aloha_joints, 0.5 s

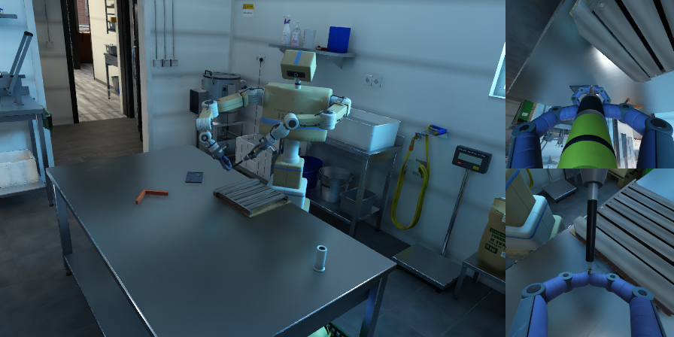R joints 72 51 -82 67 -72 31 102, 411 -298 93, -6 65 -76, 100 9 0, 0, tips 0 -8 130, 0 6 131. L joints 86 -10 -91 65 -45 5 -5, 400 -195 186, 2 -69 -73, 99 13 -10, 24, tips 0 22 130, 0 -19 130. Torso joints 496. Base. Camera 2329 185 894, -91 -17 -37, -21 98 7
[1.494, -0.181, -1.586, 1.127, -0.790, 0.095, -0.086, 0.19, 0.000, 0.022, 0.130, 0.000, -0.019, 0.130, 1.256, 0.887, -1.426, 1.178, -1.248, 0.543, 1.772, 0.00, 0.000, -0.008, 0.130, 0.000, 0.006, 0.131, 0.496, 0.000, 0.000, 0.000]

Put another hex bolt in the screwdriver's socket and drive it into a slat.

[1.492, -0.195, -1.605, 1.117, -0.772, 0.088, -0.120, 0.08, 0.000, 0.002, 0.118, 0.000, 0.010, 0.109, 1.256, 0.887, -1.426, 1.179, -1.249, 0.542, 1.773, 0.00, 0.000, -0.005, 0.128, 0.000, 0.001, 0.128, 0.496, 0.000, 0.000, 0.001]
